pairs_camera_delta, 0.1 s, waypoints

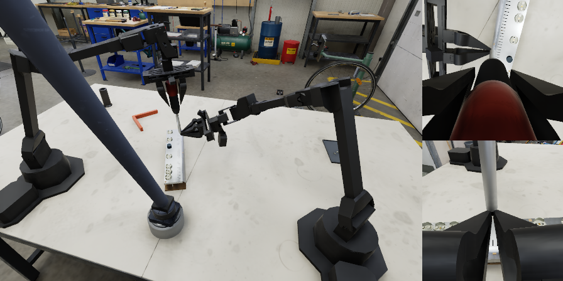R -99 -25 772, -93 36 11, -14 -60 78, 1. L -119 -126 692, 7 80 60, -97 20 -16, 34. Camera 571, 1 -80 -60

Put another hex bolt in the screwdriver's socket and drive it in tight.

R: position x=+0 y=+1 z=+1 rotation rx=-0.7 ry=+0.4 rz=-0.4 grip=-1 | L: position x=+0 y=+0 z=+0 rotation rx=+0.0 ry=+0.0 rz=+0.1 grip=-11
